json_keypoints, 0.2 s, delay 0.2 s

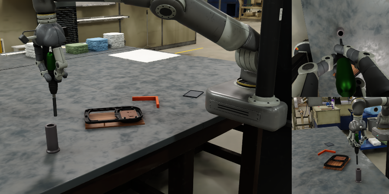R 507 528 274, 2 -6 -100, 100 1 2, 21, tips 0 -18 176, 30 -7 172, 0 26 178, -30 -9 172. Base. Camera -533 1065 542, 70 -64 -30, -68 -73 -1
{"arm": {"points": [504.4, 535.7, 393.5, 486.5, 528.0, 273.4, 527.0, 528.3, 274.2], "thumb": [0.0, -17.6, 176.0], "index": [30.3, -7.0, 172.2], "middle": [0.0, 26.2, 178.0], "ring": [-30.3, -9.1, 172.3]}, "base": [0.0, 0.0, 0.000]}

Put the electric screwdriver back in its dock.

{"arm": {"points": [501.9, 550.2, 388.3, 491.6, 542.2, 268.3, 517.2, 542.9, 268.8], "thumb": [0.0, -1.2, 169.2], "index": [30.3, -4.2, 174.0], "middle": [0.0, -1.3, 167.1], "ring": [-30.3, -8.3, 172.3]}}
